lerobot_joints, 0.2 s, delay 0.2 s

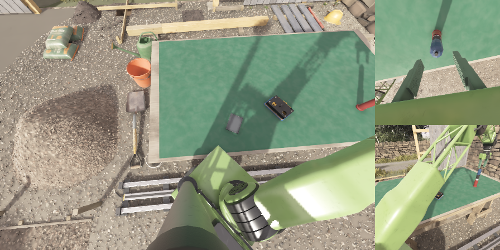R joints 14 52 55 0 73 115, 1052 -258 257, 0 0 -100, 78 -63 0, 63. Torso joints 578. Base. Camera -21 235 713, 25 26 -93, 72 -69 0
{"j1.pos": 14.5, "j2.pos": 51.9, "j3.pos": 55.0, "j4.pos": -0.2, "j5.pos": 73.2, "j6.pos": 114.7, "grip.pos": 61, "t1.pos": 577.9, "forward.pos": 0.0, "left.pos": 0.0, "turn_left.pos": 0.0}

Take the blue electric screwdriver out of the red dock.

{"j1.pos": 14.3, "j2.pos": 52.5, "j3.pos": 56.0, "j4.pos": 0.3, "j5.pos": 71.3, "j6.pos": 102.1, "grip.pos": 48, "t1.pos": 577.8, "forward.pos": 0.1, "left.pos": -0.1, "turn_left.pos": 0.0}
